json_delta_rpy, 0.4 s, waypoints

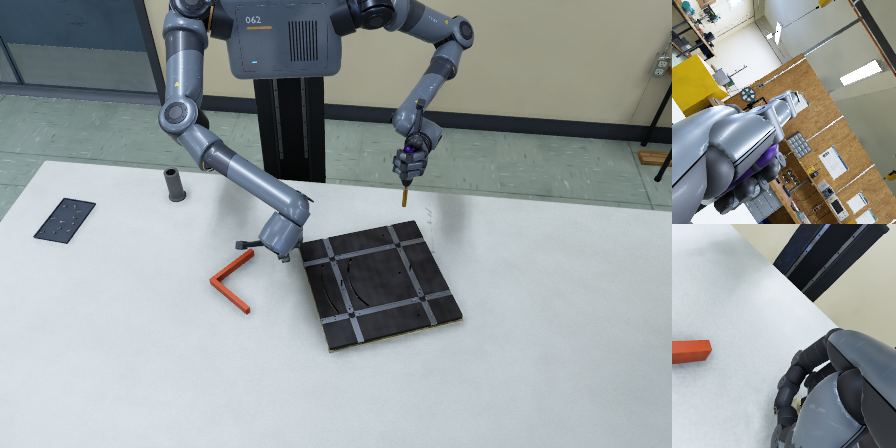R 506 -19 29, -3 3 -100, -99 12 3, 0, tips 17 40 107, 24 50 109, 6 44 68, -13 41 61. L 465 219 285, 41 -88 23, -88 -44 -15, 0, tips 68 -95 79, 25 -47 84, 6 -39 75, -13 -40 74. Base. Camera 1411 43 1087, -69 5 -73, 7 100 0

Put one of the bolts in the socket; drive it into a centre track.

{"right": {"position": {"x": -2.8, "y": -16.1, "z": 23.5}, "rotation": {"roll": -9.2, "pitch": -4.8, "yaw": -13.7}, "thumb": {"thumb_x": 1.0, "thumb_y": 2.2, "thumb_z": -1.2}, "index": {"index_x": 0.1, "index_y": -3.8, "index_z": -1.9}, "middle": {"middle_x": 0.0, "middle_y": 0.0, "middle_z": -0.1}, "ring": {"ring_x": 0.1, "ring_y": 0.0, "ring_z": -0.1}}, "left": {"position": {"x": 0.0, "y": -3.8, "z": 6.7}, "rotation": {"roll": 0.3, "pitch": 0.0, "yaw": 0.0}, "thumb": {"thumb_x": -1.0, "thumb_y": -0.8, "thumb_z": 0.2}, "index": {"index_x": 0.1, "index_y": -0.4, "index_z": -2.2}, "middle": {"middle_x": 0.0, "middle_y": -1.6, "middle_z": -3.4}, "ring": {"ring_x": 0.0, "ring_y": -0.6, "ring_z": -2.6}}}
